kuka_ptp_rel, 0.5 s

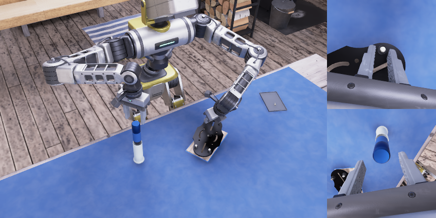R joints 116 68 -101 119 -75 97 107, 361 -277 1013, 0 0 -100, -82 -57 0, 58. L joints 77 28 -95 92 104 -91 -115, 353 91 824, -47 -3 -88, -5 100 -1, 22. Torso joints 372. Base. Camera 1171 -601 1854, -65 36 -68, 48 88 0

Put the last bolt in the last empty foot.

L: PTP_REL {A1 0.81, A2 0.49, A3 0.66, A4 1.12, A5 0.72, A6 -0.84, A7 0.81}
L: GRIP(15.2)
